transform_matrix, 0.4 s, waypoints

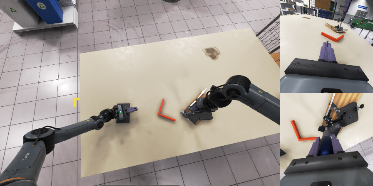R 380 -348 180, 1 0 -100, -25 -97 0, 35. L 407 30 57, 26 -96 -10, -97 -26 0, 2. Base. Head 0 69. Camera 216 0 862, 36 0 -93, 0 -100 0
right matrix: 0.967 -0.254 0.007 0.380 -0.254 -0.967 -0.002 -0.348 0.008 0.000 -1.000 0.180; gripper: 0.035
left matrix: 0.025 -0.967 0.255 0.407 -0.097 -0.256 -0.962 0.030 0.995 -0.001 -0.100 0.057; gripper: 0.002
base: 0.000 0.000 0.000
head: 0.001 1.202

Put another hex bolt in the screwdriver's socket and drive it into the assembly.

right matrix: 0.966 -0.257 0.011 0.378 -0.257 -0.966 -0.004 -0.348 0.012 0.001 -1.000 0.175; gripper: 0.000
left matrix: 0.025 -0.967 0.255 0.406 -0.097 -0.256 -0.962 0.030 0.995 -0.001 -0.101 0.057; gripper: 0.004
head: 0.002 1.201
